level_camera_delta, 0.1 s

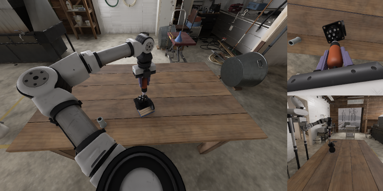R 4 399 447, 0 100 0, 92 0 39, 34. Base. Camera 1472, 0 75 67, 100 0 0

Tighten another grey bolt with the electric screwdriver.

R500506500500500500466
